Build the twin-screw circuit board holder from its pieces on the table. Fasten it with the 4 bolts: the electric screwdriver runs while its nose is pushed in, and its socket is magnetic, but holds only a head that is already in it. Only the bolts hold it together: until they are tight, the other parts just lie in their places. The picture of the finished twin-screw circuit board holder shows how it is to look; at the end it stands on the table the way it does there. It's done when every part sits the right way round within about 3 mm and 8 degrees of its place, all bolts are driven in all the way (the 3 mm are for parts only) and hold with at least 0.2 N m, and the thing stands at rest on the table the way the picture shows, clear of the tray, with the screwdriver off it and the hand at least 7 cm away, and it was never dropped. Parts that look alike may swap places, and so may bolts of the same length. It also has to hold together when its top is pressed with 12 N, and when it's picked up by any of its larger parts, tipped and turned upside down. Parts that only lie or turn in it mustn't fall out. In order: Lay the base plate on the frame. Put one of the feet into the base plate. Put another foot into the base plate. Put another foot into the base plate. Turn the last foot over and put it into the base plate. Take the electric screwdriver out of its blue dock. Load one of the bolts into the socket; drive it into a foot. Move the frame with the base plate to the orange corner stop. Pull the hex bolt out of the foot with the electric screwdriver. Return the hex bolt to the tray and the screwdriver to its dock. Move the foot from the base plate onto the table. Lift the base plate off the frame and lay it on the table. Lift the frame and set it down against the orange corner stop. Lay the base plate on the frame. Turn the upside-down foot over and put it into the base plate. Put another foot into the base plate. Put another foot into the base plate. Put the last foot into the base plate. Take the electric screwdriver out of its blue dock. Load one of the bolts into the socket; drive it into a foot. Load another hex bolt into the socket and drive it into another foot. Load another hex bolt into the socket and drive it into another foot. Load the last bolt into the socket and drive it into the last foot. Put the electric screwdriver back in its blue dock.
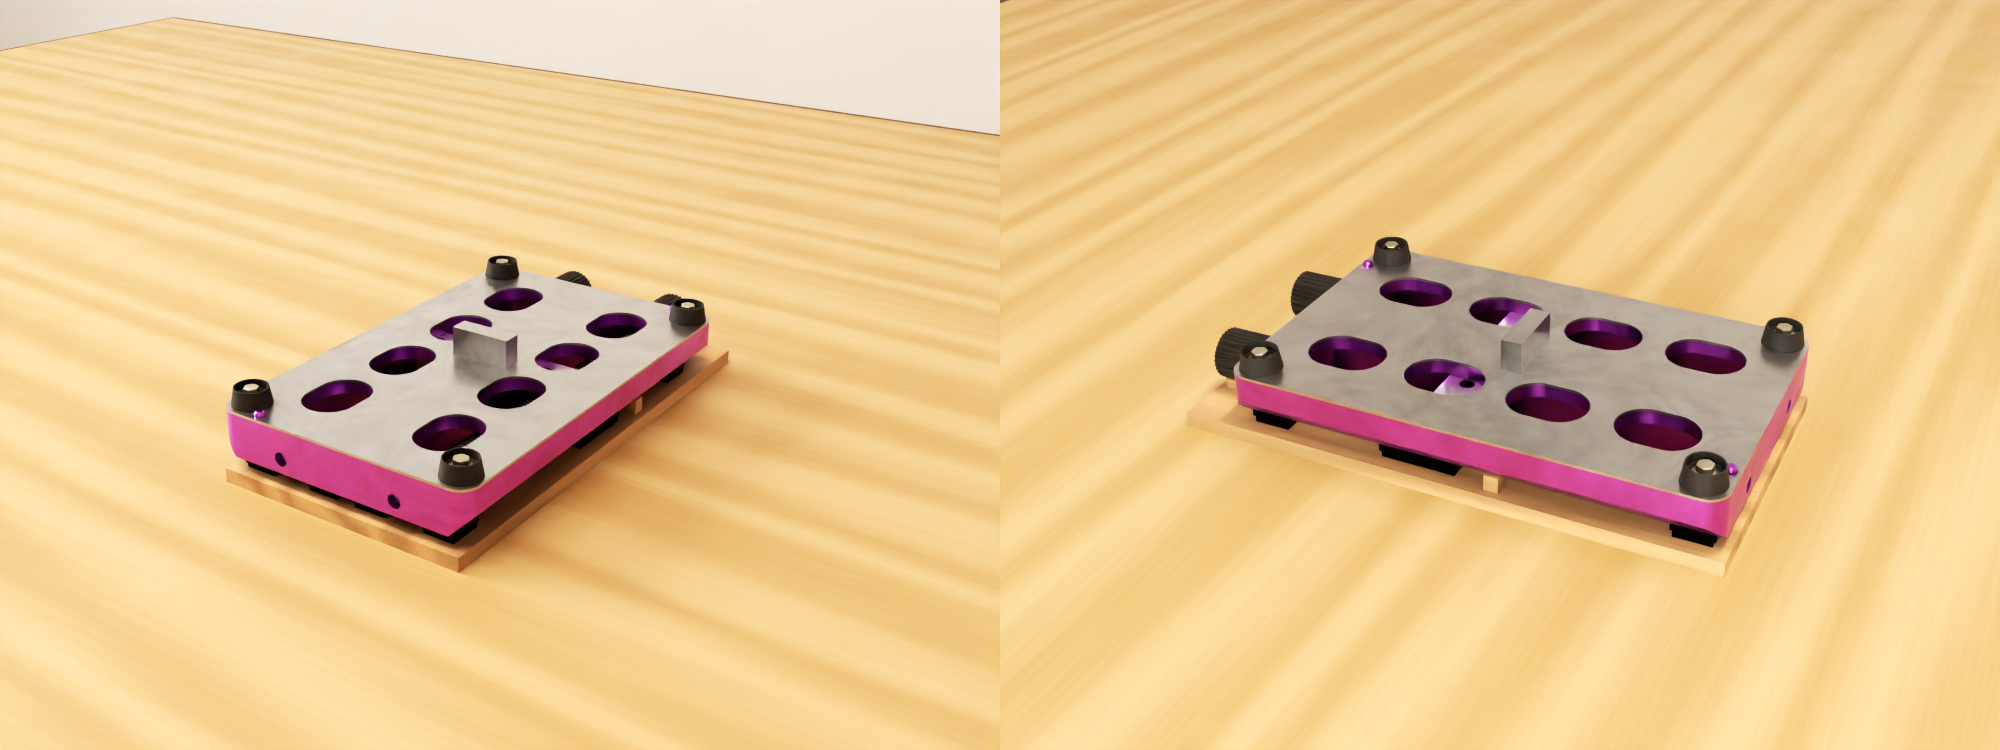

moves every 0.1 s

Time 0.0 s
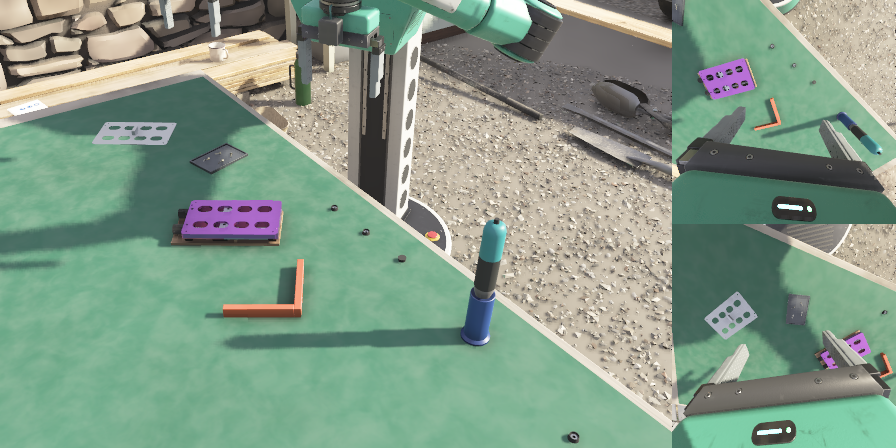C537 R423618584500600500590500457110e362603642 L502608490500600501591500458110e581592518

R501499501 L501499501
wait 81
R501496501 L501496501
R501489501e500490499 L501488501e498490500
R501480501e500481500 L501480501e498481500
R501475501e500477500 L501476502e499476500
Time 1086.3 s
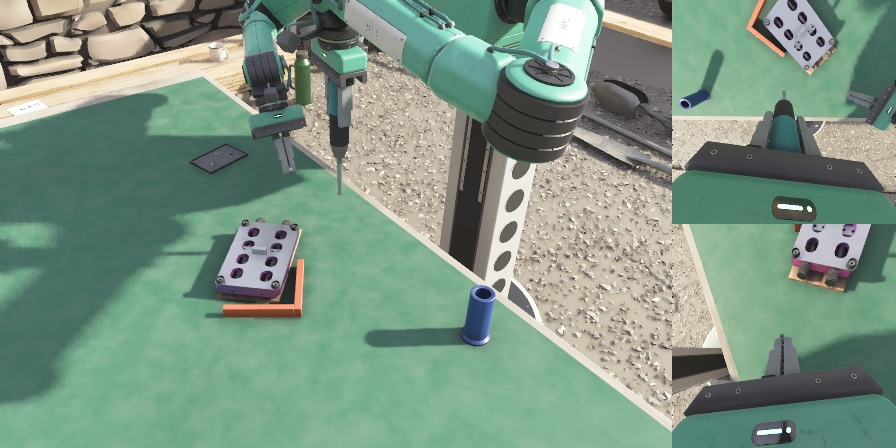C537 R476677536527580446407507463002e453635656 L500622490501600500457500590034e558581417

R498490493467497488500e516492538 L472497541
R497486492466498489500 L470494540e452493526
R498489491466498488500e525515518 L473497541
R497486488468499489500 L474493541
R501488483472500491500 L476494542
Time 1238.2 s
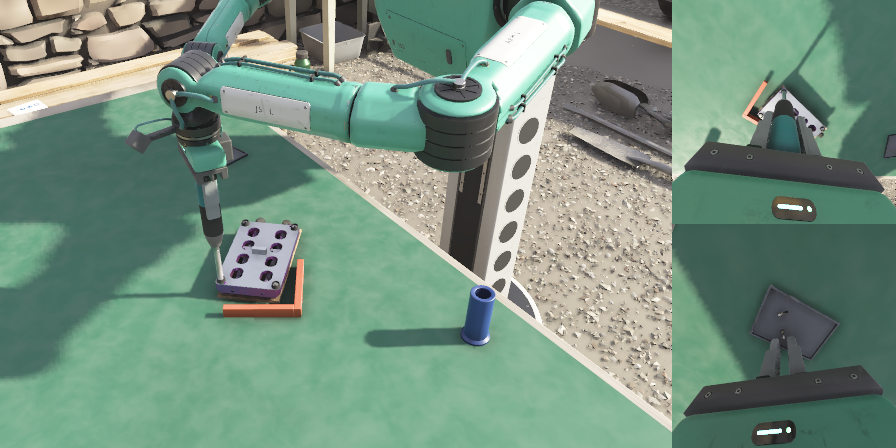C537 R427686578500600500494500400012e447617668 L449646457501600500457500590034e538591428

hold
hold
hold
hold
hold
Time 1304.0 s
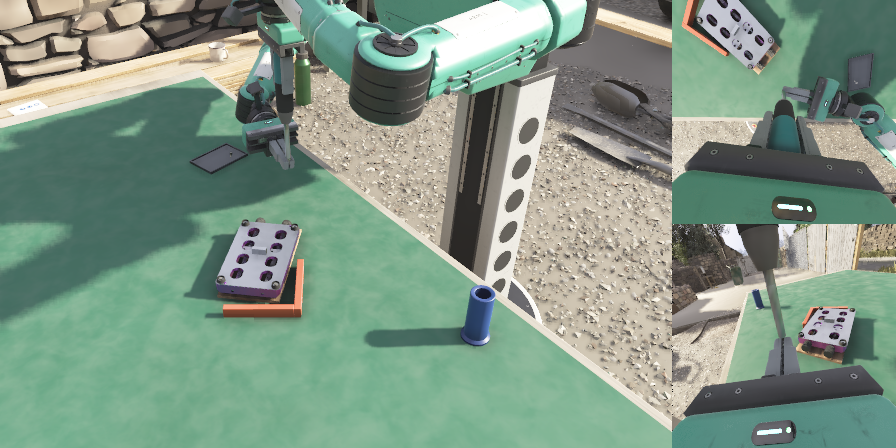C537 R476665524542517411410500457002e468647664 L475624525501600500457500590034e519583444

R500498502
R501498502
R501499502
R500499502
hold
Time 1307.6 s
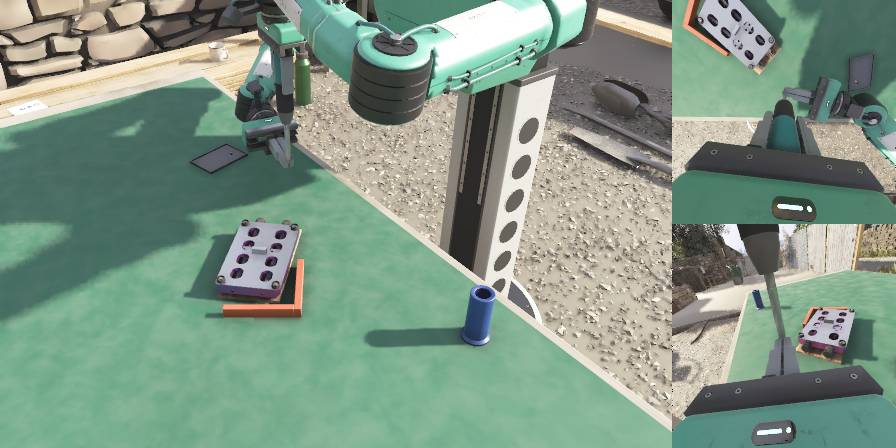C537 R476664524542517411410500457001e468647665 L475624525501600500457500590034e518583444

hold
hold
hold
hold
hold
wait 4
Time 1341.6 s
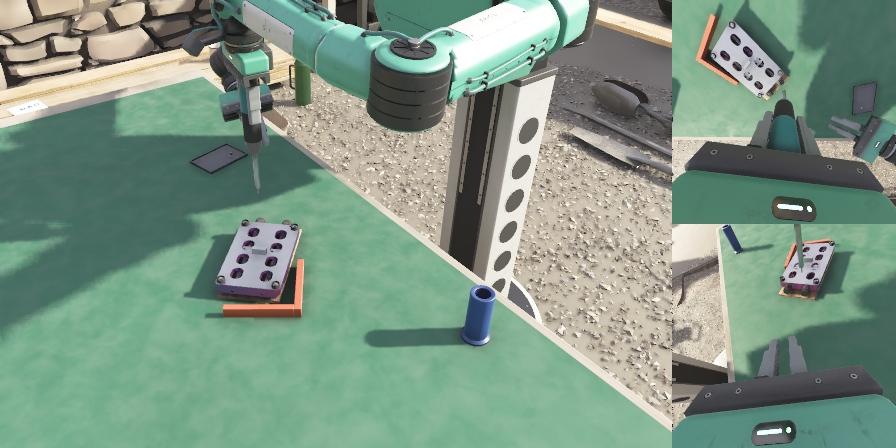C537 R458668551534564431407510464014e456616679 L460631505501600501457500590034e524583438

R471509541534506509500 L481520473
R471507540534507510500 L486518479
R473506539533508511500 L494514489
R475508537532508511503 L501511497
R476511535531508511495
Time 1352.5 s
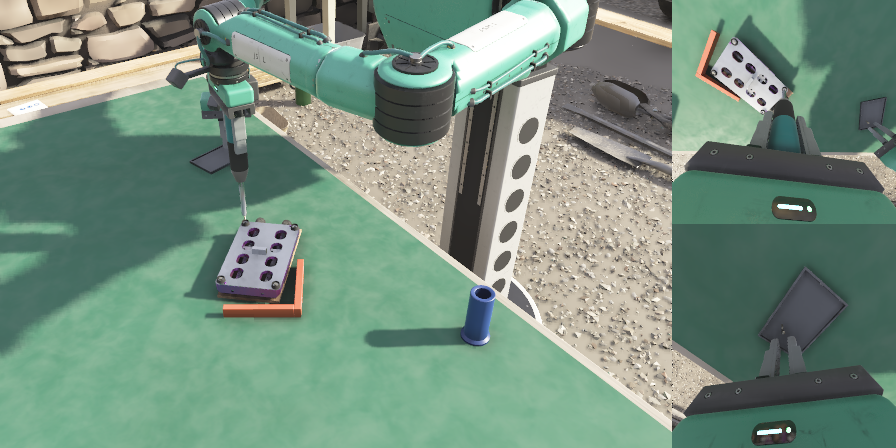C537 R437686580500600500400500491012e448616671 L456640498501600500457500590034e526587437

L501500501
L501501501
L501502501
L502502500
L502503500
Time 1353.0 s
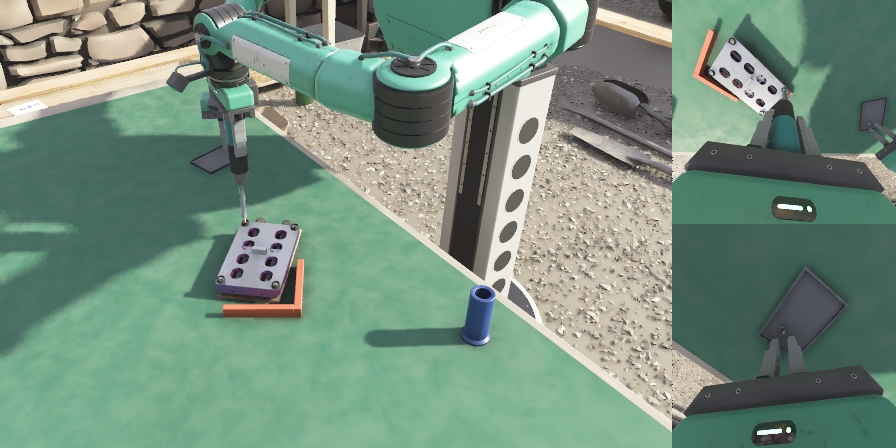C537 R437686580500600500400500491012e448616671 L455642498501600501457500590034e525588437

L502503499
L502503500
L502503500
L502503500
L502502500
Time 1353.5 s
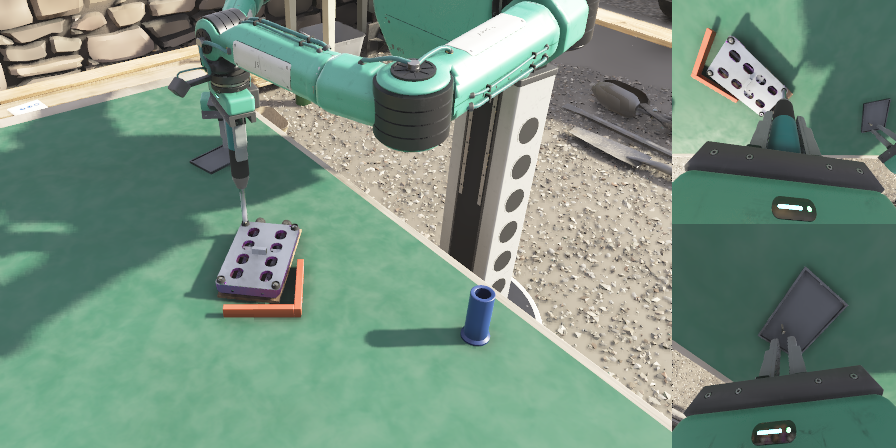C537 R437686580500600500400500491012e448616671 L456644498501600500457500590034e526589437

L501498500
hold
hold
L502498500
hold
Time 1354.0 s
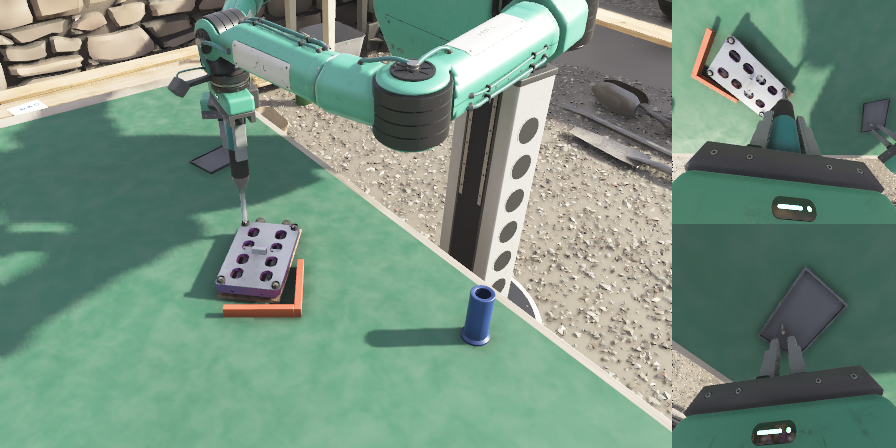C537 R437686580500600500400500491012e448616671 L456644498501600500457500590034e526589437

hold
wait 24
L502499500
hold
L502500499
hold
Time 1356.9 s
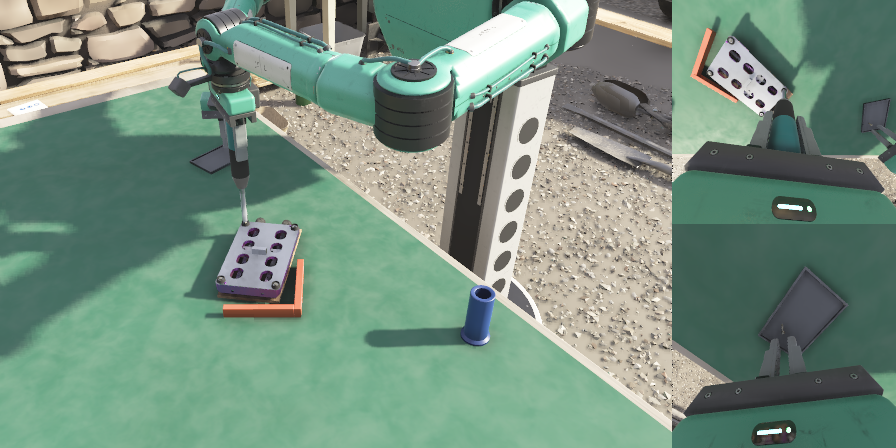C537 R437686580500600500400500491012e448616671 L456644498500600501457500590034e526589437

L501501499
L501502499
hold
L502502500
L502503500
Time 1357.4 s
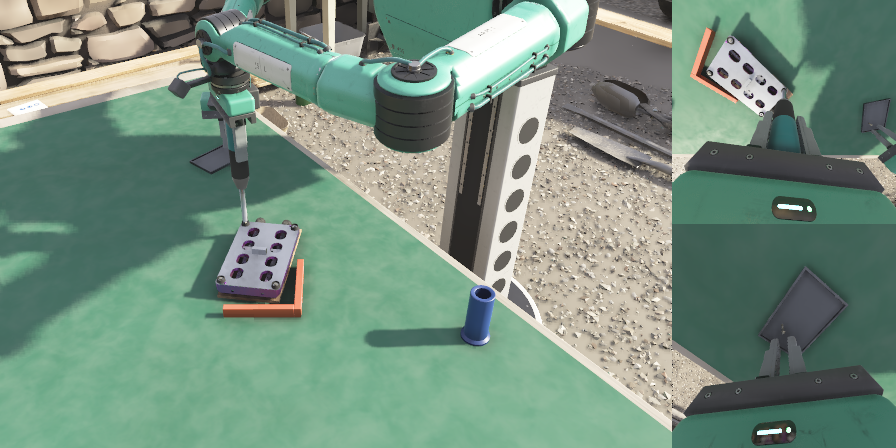C537 R437686580500600500400500491012e448616671 L456644498501600501457500590034e526590437

hold
hold
hold
hold
hold
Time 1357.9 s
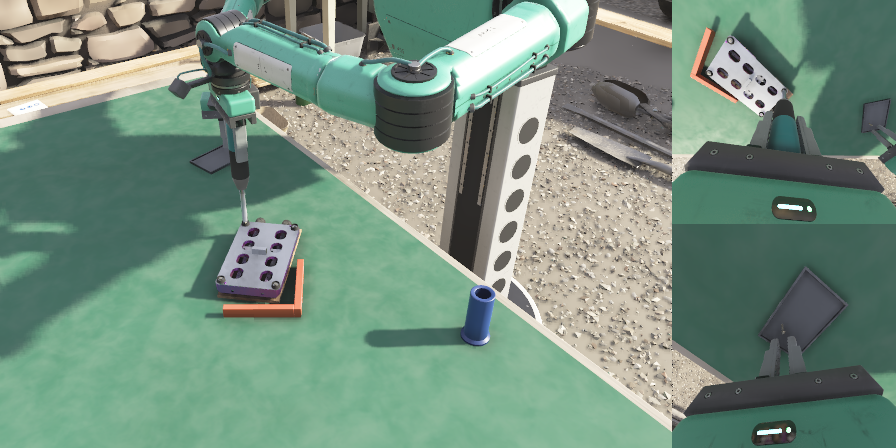C537 R437686580500600500400500491012e448616671 L456644498500600501457500590034e526590437

hold
hold
hold
hold
hold
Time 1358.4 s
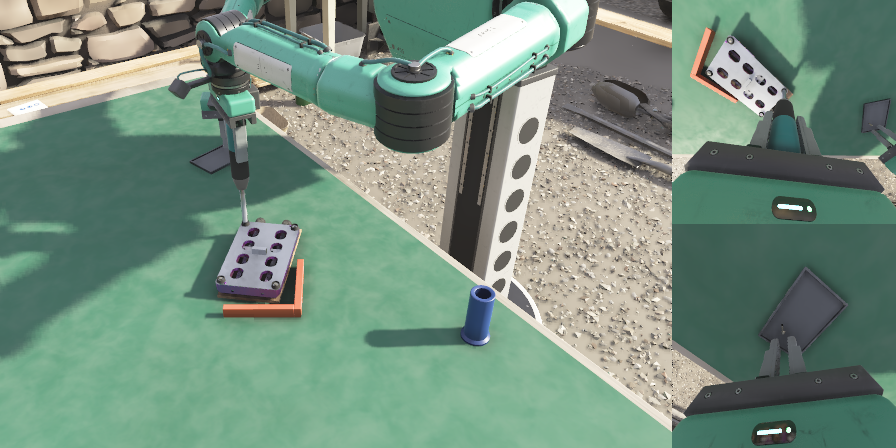C537 R437686580500600500400500491012e448616671 L456644498501600501457500590034e526590437

hold
hold
hold
hold
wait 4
L501502500
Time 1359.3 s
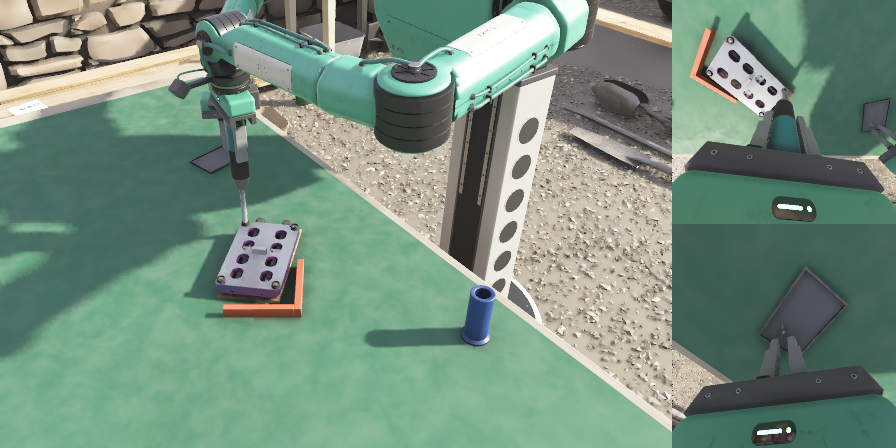C537 R437686580500600500400500491012e448616671 L456644498501600501457500590034e526590437

hold
L502503499
hold
hold
L502502500
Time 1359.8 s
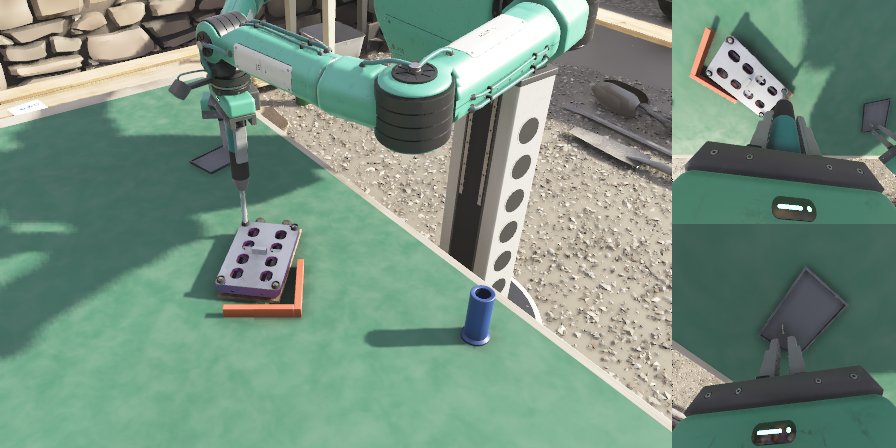C537 R437686580500600500400500491012e448616671 L456645498500600501457499590034e526590437

L502503500
L501504500
hold
hold
hold
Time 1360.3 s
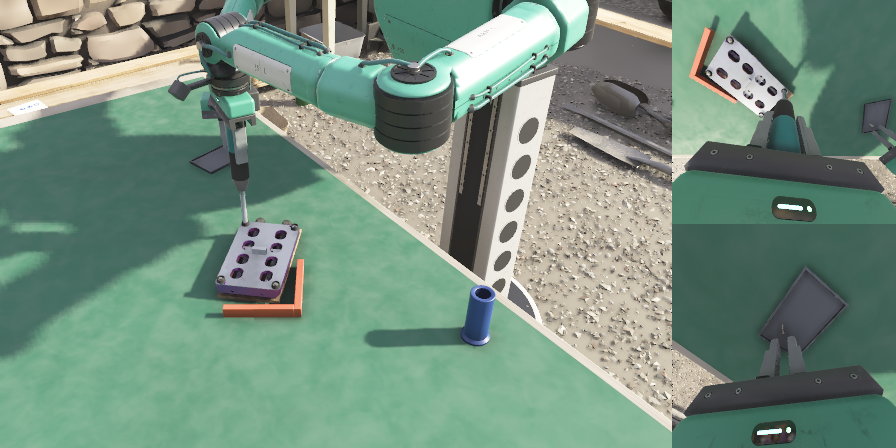C537 R437686580500600500400500491012e448616671 L456645498501600501457500590034e526590437

hold
L501504500
hold
hold
L502503500
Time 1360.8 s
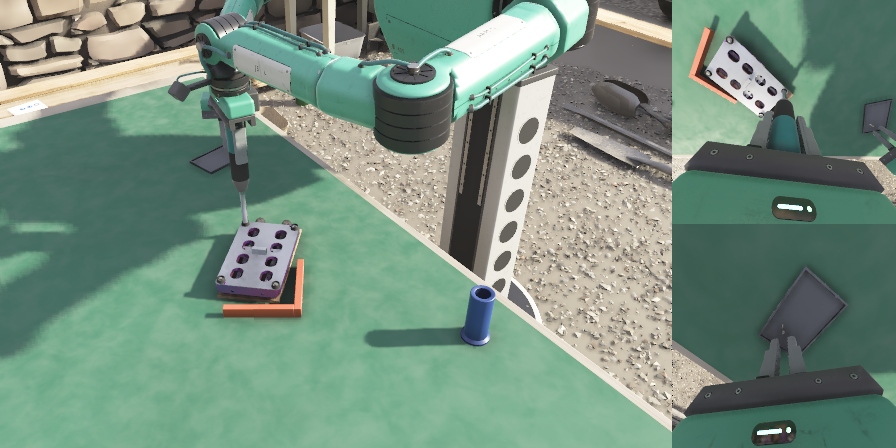C537 R437686580500600500400500491012e448616671 L456645498501600501457500590034e526590437

hold
L502504500
hold
hold
hold
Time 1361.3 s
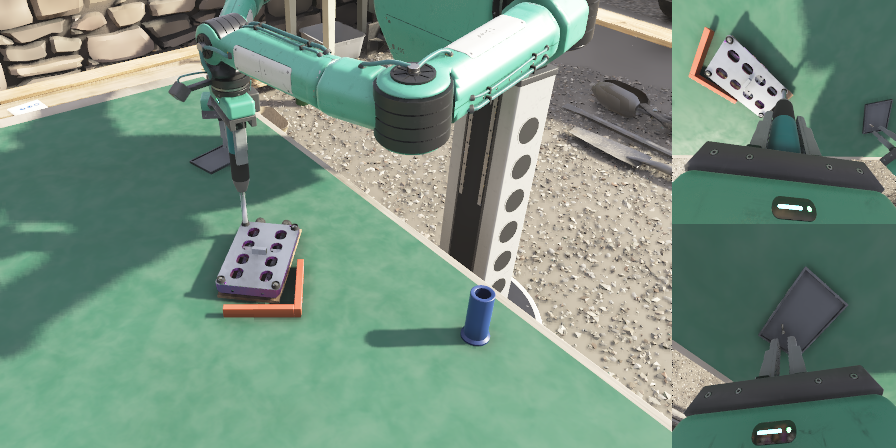C537 R437686580500600500400500491012e448616671 L456646498501600500457500590034e526591437

hold
hold
hold
hold
hold
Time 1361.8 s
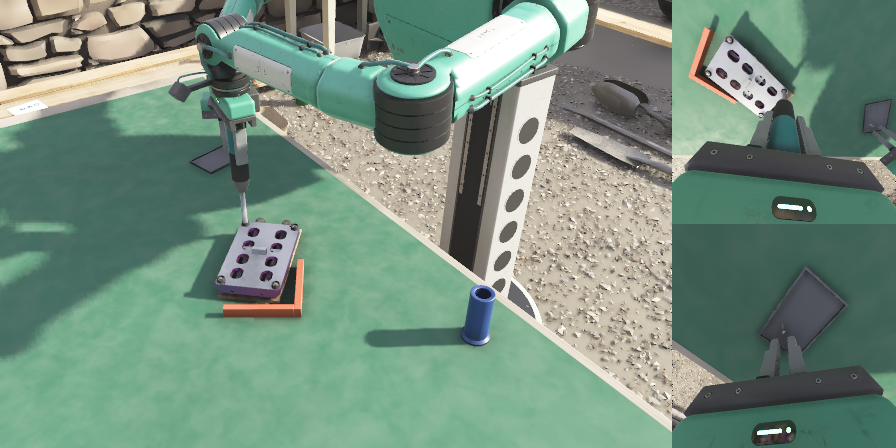C537 R437686580500600500400500491012e448616671 L456646498501600500457500590034e526591437

hold
hold
hold
hold
hold
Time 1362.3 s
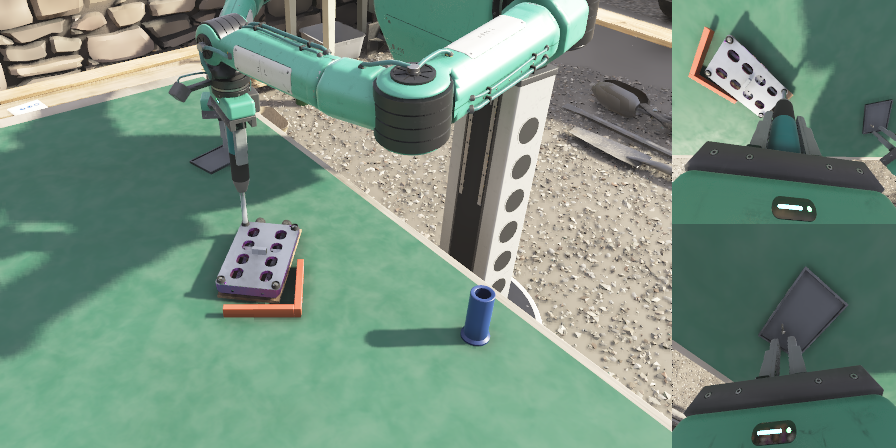C537 R437686580500600500400500491012e448616671 L456646498501600500456500590034e526591437

hold
hold
hold
L502502500
hold
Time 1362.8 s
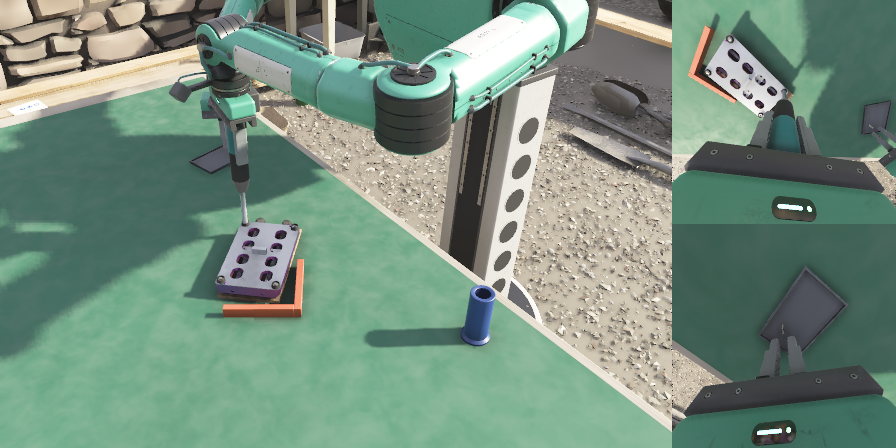C537 R437686580500600500400500491012e448616671 L456646498501600500456500590034e526591437

hold
hold
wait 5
L502501499
L502499499
L502497499
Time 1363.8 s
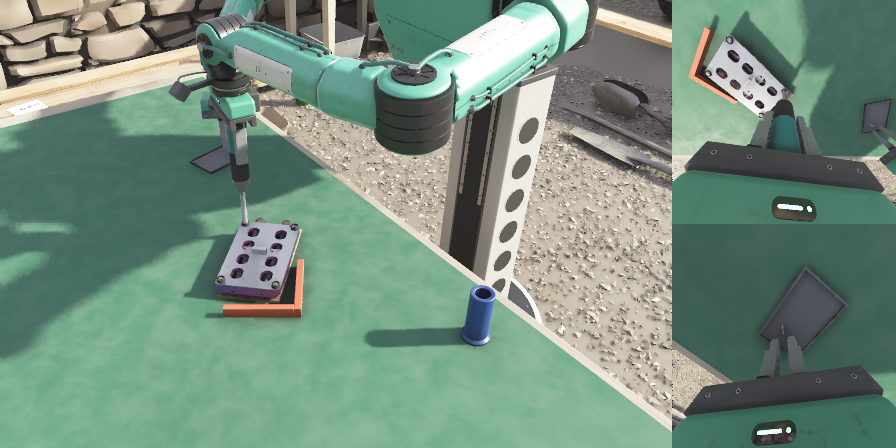C537 R437686580500600500400500491012e448616671 L456645498500600501457500590034e526591437

L502497500
L502497500
L502496500
hold
L501495500
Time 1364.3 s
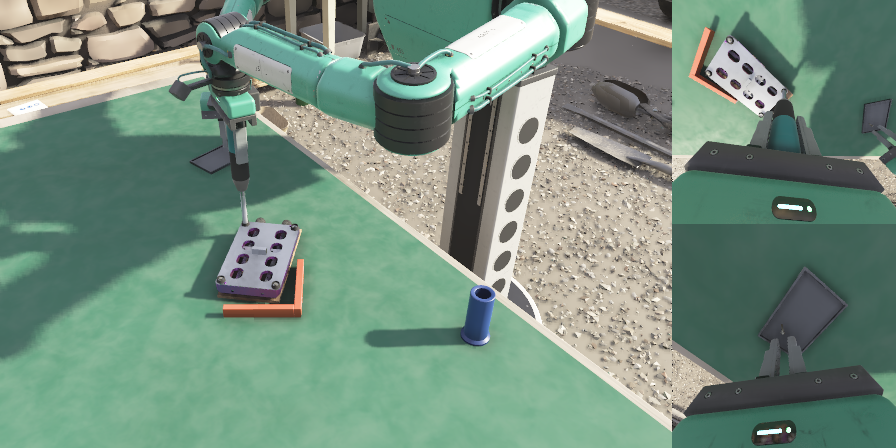C537 R437686580500600500400500491012e448616671 L456645498500600501457500590034e526590437

L501494500
hold
hold
hold
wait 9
L501497500
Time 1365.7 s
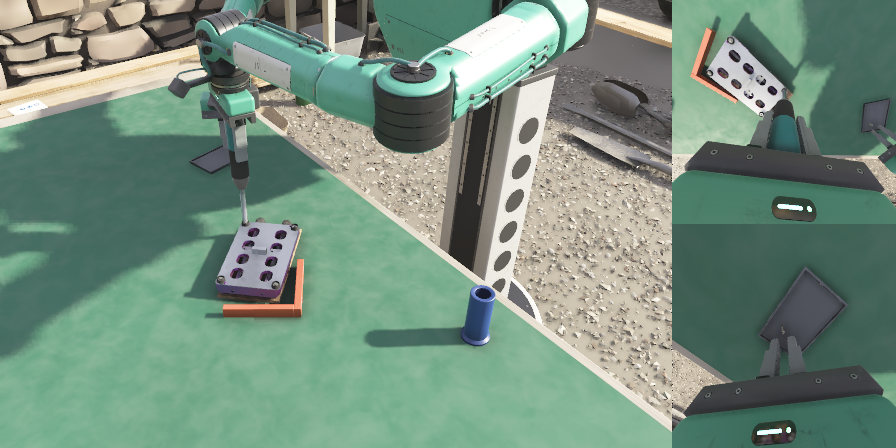C537 R437686580500600500400500491012e448616671 L456644498501600500457500590034e526590437

L501496500
L501494500
L501492499
L501491499
L501492500
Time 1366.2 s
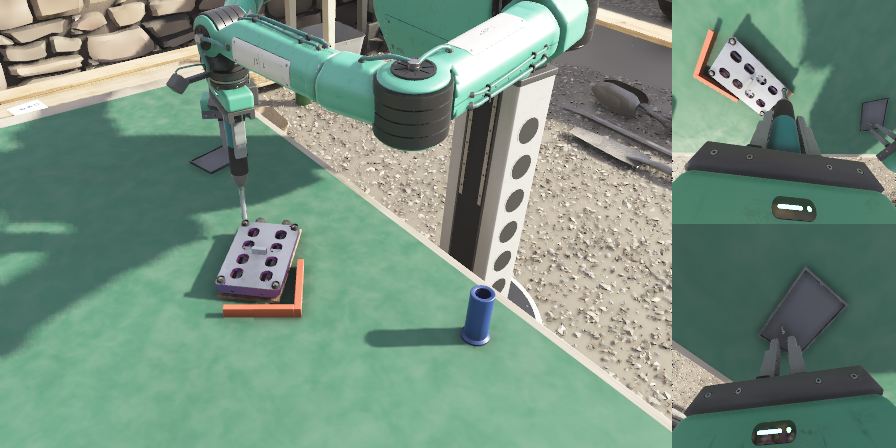C537 R437686580500600500400500491012e448616671 L455642498501600500457500590034e526589437

L501492500
L502491500
L502491500
L502492500
L501493500
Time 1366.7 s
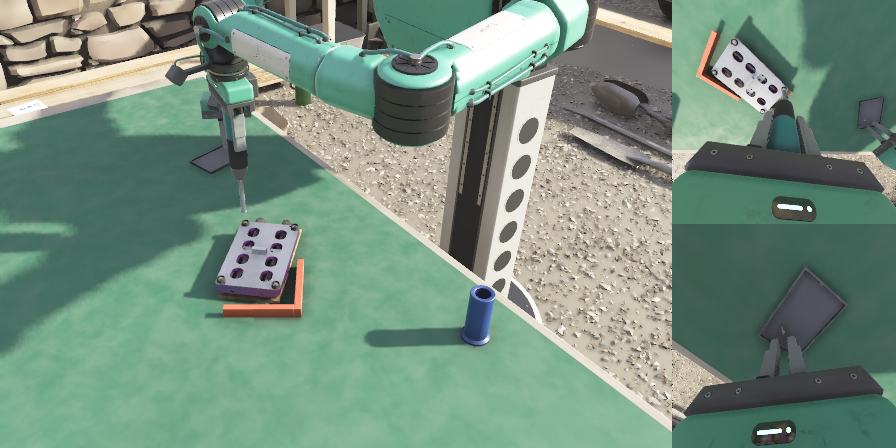C537 R437686580500600500400500491012e448616671 L455638498501600501457500590034e526587437

hold
hold
hold
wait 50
R501500498500501500500
R502501497500502500500
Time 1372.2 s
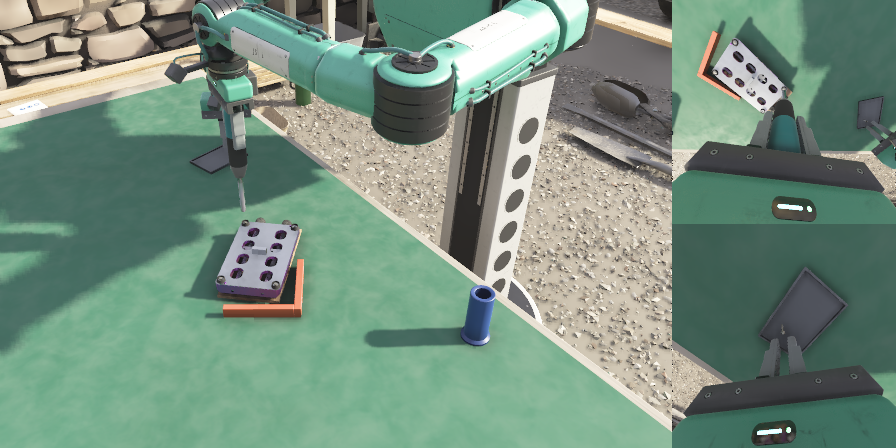C537 R437686580500600500400500492012e448617671 L455638498501600500457500590034e525587437

R502501496500502500500
R502501496500502500500
R502501495500503501500
R501502496
R501502497500502500500
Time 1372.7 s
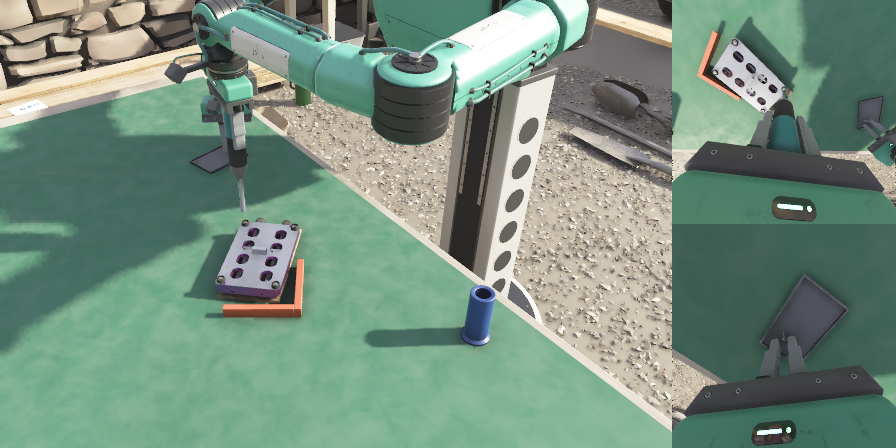C537 R438687578500600500400500496012e448619669 L455638498501600500457500590034e525587437

R501503498
R502503498
R501503499
R501503500
R501503500
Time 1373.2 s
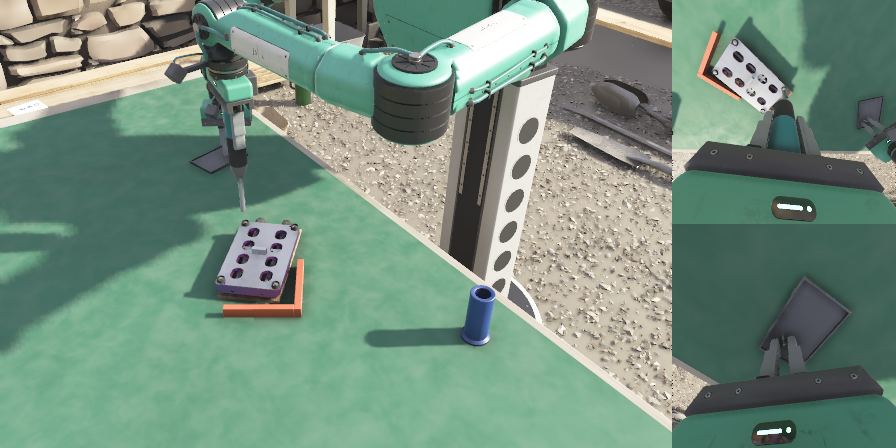C537 R438690577500600500400500497012e448620668 L455638498501600500457500590034e525587437

R501503500
R501503500
R501499500
hold
hold
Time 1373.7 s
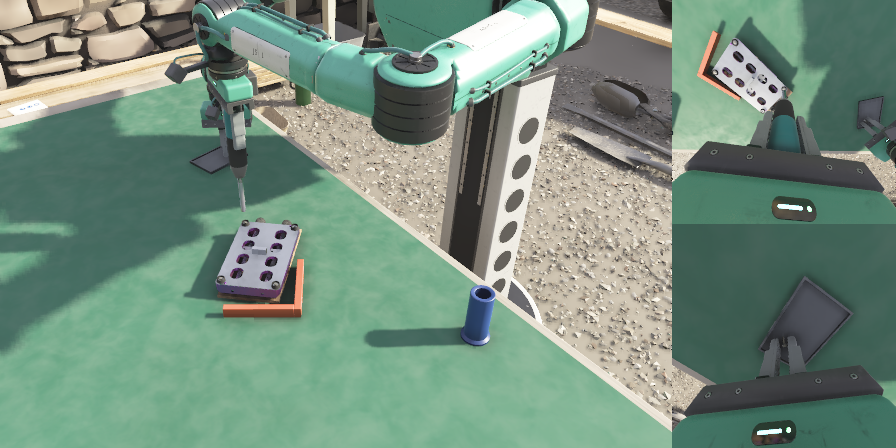C537 R438690577500600500400500497012e448620668 L455638498501600500457500590034e525587437

hold
hold
hold
hold
hold
hold
hold
hold
hold
hold
hold
R501499500500500500488
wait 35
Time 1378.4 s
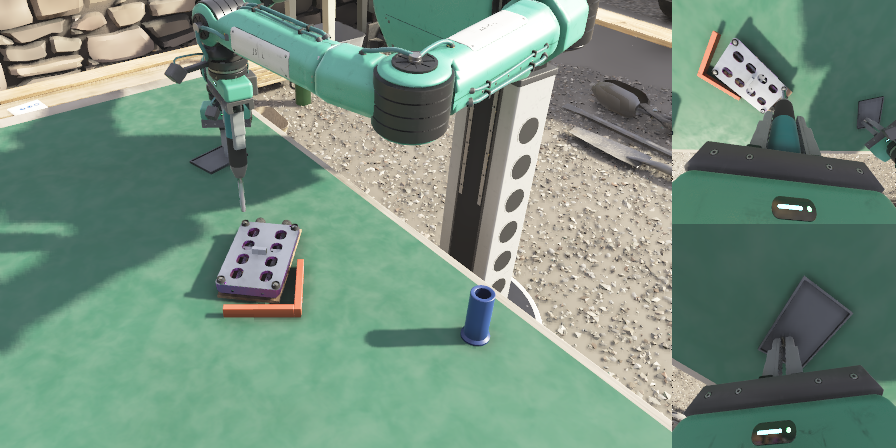C537 R438690577500600500400500497006e448620668 L455638498501600500457500590034e525587437

R501498500500501500500
R501494500500504500500
R501492500500509501500
R502494500500517501500
R503497500500525500500
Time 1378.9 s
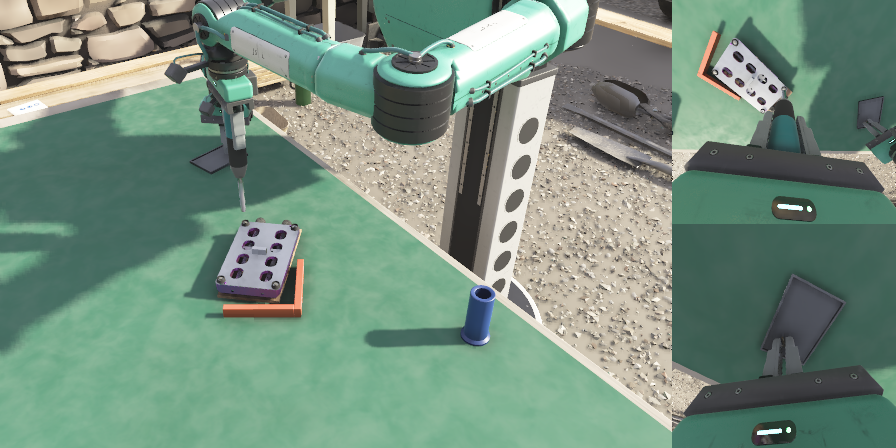C537 R438688577500600500401500516006e448620669 L455638498501600500457500590034e525587437

R502499500500529500500
R501499500500530500500
R501499500500530500500
R501499500500529500500
R501500500500525500500
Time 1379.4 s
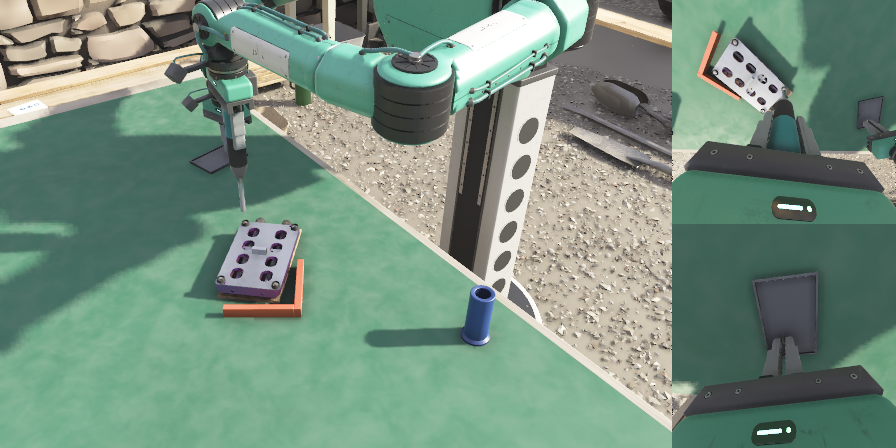C537 R438688577500600500423500564006e450623669 L455638498501600500457500590034e525587437

R501501499500518501500
R502504499500511500500
R502505500500505500500
hold
hold
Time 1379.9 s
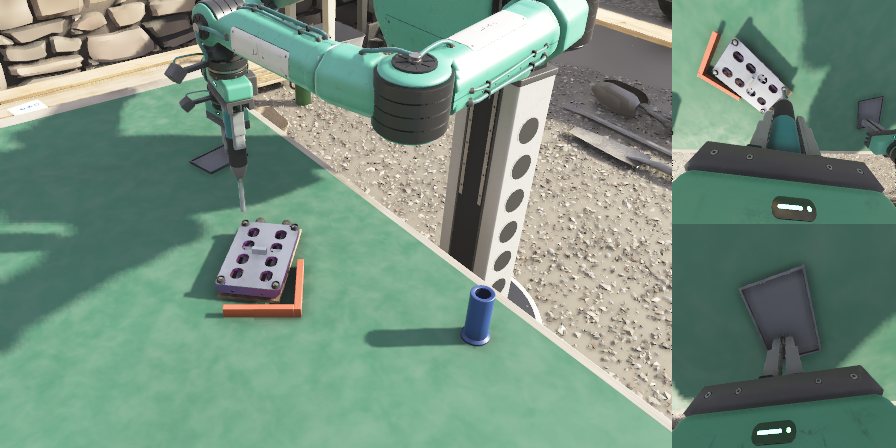C537 R438690577500600500433500575006e451624669 L455638498501600500457500590034e525587437

hold
hold
R501499499500500500514
R501499499500500500506
hold
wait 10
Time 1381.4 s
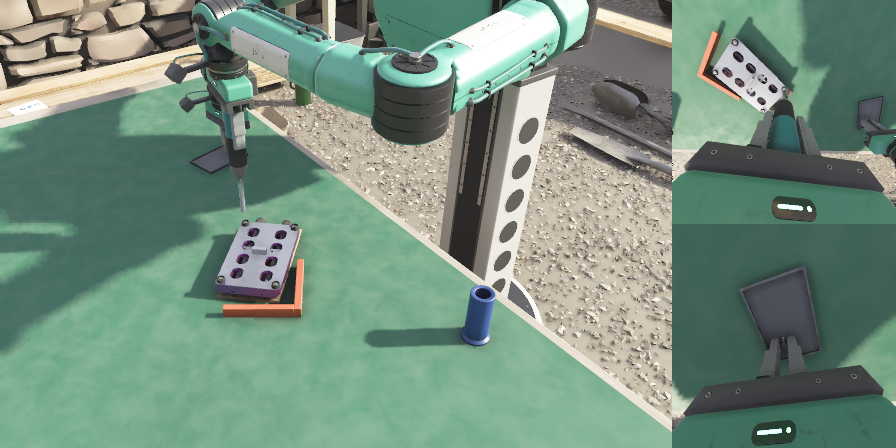C537 R438690577500600500433500574012e451624669 L455638498501600500457500590034e525587437

R501497500500499500500
R501490500500496500500
R501485500500490501500
R501488499500479501500
R500495499501469500500
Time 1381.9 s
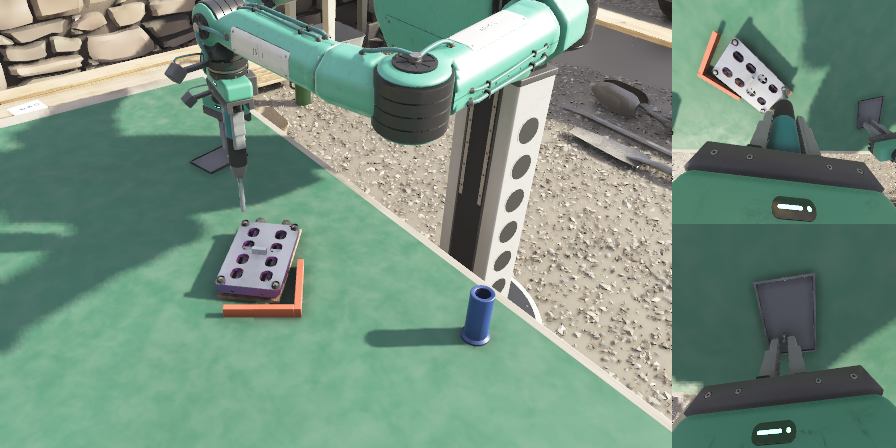C537 R438686577500600500418500558012e450622669 L455638498501600500457500590034e525587437

R499498498501464500500
R499499498500462500497
R499499499500462500507
R499499499500462500500
R499499499500463500500
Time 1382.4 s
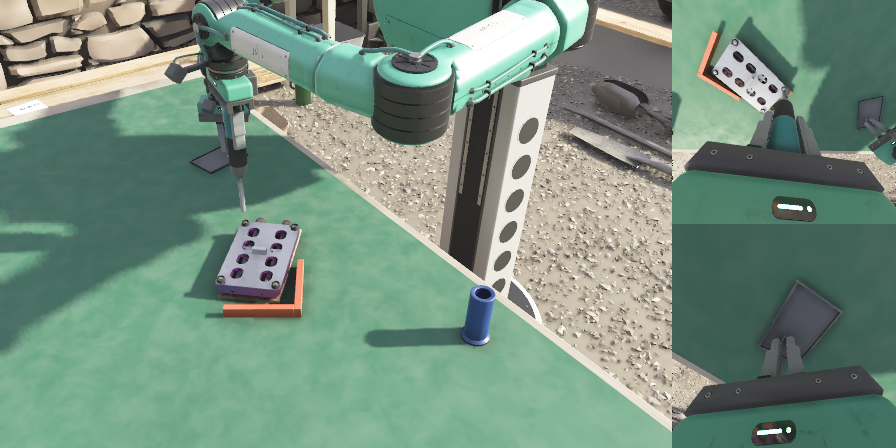C537 R436686576500600500400500492009e447620668 L455638498501600500457500590034e525587437

R499499498500463500500
R499499498500463500500
R500498498500462500500
R500499499500462500500
R499499499500462500500
